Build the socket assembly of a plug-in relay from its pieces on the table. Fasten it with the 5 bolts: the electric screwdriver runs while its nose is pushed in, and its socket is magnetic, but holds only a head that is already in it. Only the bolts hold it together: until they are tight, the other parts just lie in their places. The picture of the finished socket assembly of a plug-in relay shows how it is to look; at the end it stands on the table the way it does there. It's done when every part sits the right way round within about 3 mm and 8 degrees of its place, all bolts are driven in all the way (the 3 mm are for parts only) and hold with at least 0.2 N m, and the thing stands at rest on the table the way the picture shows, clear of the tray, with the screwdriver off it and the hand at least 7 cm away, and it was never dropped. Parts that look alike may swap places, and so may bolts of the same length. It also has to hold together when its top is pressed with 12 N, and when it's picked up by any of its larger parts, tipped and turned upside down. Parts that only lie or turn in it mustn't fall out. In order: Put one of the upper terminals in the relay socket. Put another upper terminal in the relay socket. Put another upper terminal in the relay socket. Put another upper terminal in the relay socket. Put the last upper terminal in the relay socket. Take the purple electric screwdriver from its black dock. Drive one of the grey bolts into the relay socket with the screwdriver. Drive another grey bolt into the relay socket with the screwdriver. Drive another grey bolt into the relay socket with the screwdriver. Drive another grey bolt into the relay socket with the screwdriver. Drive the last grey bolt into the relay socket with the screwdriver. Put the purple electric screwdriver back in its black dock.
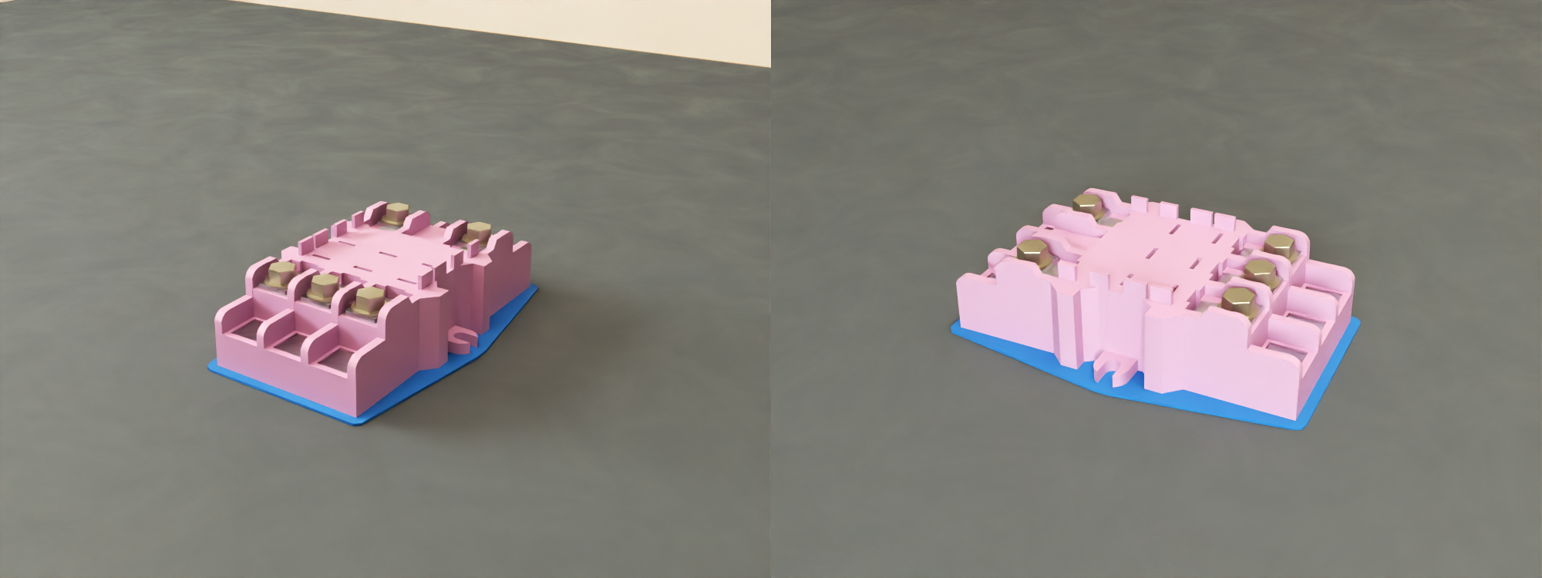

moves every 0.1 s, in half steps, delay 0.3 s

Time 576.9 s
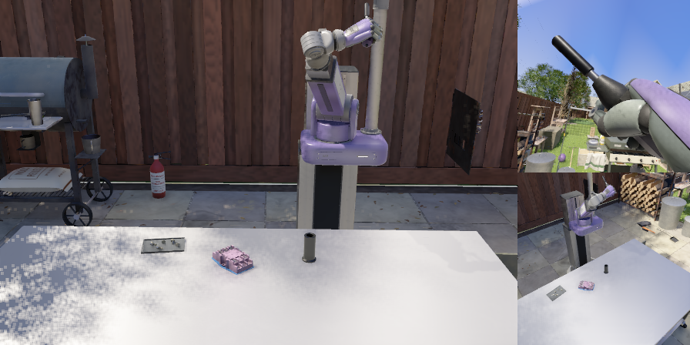C521 R598548673584540536551420468000t536565602i519533577m506529574r492525571l480528571e548566680

Rt497509494
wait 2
Rm499500493r500502479
hold
R493502503502502501500
R483512503505506503500
R467528506511510508500
R447546507518516513500m500500493
R428562506521522515500
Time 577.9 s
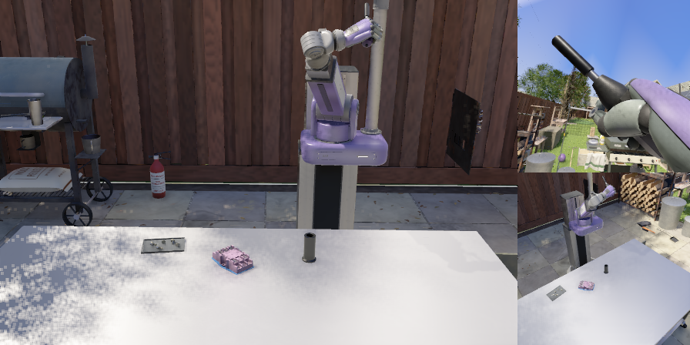C521 R598548673584540536551421467000t536565602i519533577m505529574r492525571l480528571e548566681

R415572499525526517500m501500493
R403576489526530515500i501497476
R389578477528534512500
R377578470528538509500
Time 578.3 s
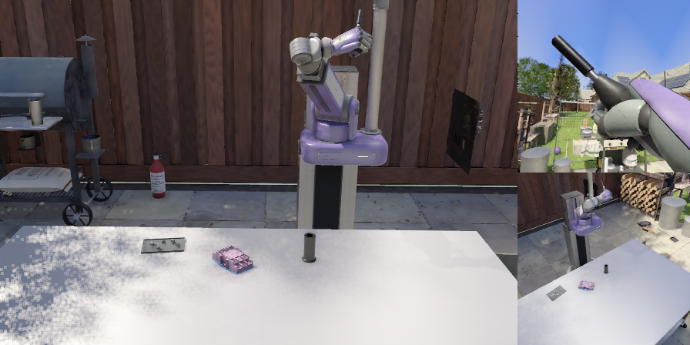C521 R588557674586541531552428453000t536565602i519533577m505529574r492525571l480528571e540572687

R370576470526542508500
R373572480525542510500
R381570495524540512500
R389570508524536512500t498509494
